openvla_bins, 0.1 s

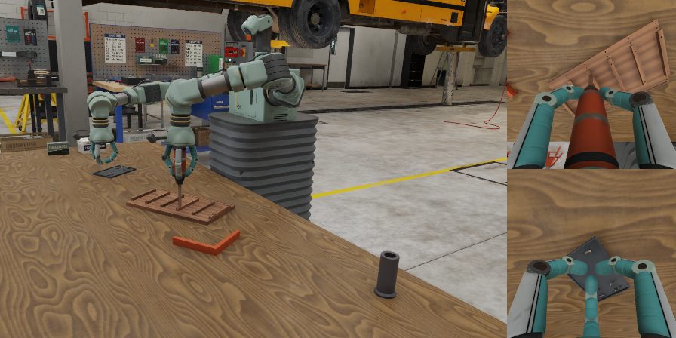R -600 -22 1712, -4 96 27, 1 -27 96, 14, tips 0 -15 132, 13 7 132, -13 7 132. L -225 13 1318, -6 96 26, -90 -16 41, 25, tips 0 21 145, 18 -10 145, -18 -10 145. Base. Camera 502, 4 -96 -27

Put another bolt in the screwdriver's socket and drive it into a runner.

128 128 128 128 128 128 25 128 128 128 128 128 128 128 128 128 128 128 128 128 128 128 19 128 128 128 128 128 128 128 128 128 128 128 128
